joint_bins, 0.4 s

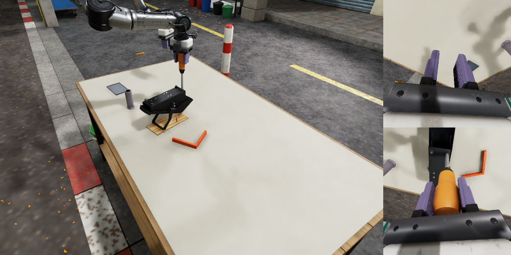R joints 63 10 -79 63 64 -83 -39, 596 -36 341, -1 1 -100, 100 1 -1, 37. L joints -3 28 -21 121 25 -106 32, 331 241 288, 0 1 -100, 0 -100 -1, 28. Torso joints 636. Base. Camera 1166 -1004 788, -37 70 -61, 88 47 0

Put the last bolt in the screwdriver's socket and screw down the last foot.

127 128 128 128 128 128 128 0 128 128 128 128 128 128 128 77 128 128 128 128
